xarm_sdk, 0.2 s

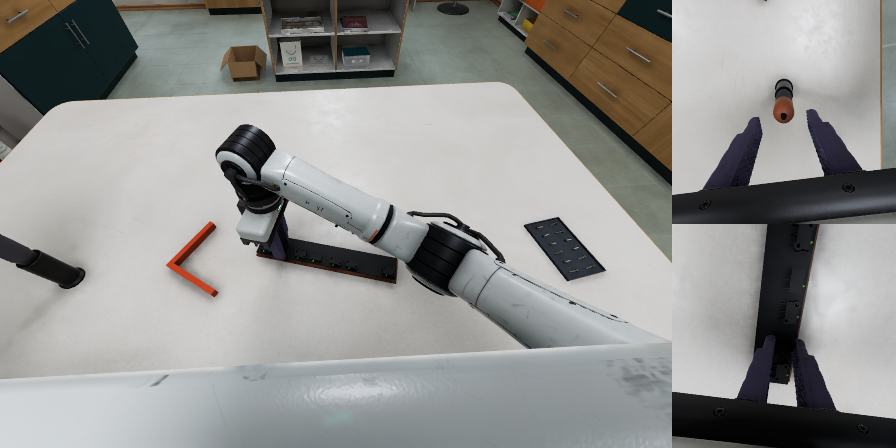R 413 102 33, 0 0 -100, -97 25 0, 22. L 378 553 270, 0 0 -100, -100 0 0, 56. Base. Camera 141 -4 522, 56 -3 -83, -5 -100 0
right.set_servo_cartesian([413.0, 101.6, 33.5, -179.8, 0.1, -104.6])
right.set_gripper_position(149)
left.set_servo_cartesian([377.6, 552.8, 269.7, -179.8, 0.0, -89.8])
left.set_gripper_position(374)
base.move(0.0, 0.0, 0.0)

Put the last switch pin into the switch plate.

right.set_servo_cartesian([413.0, 101.6, 31.5, -179.8, 0.1, -104.6])
right.set_gripper_position(3)
base.move(0.0, -0.1, 0.0)
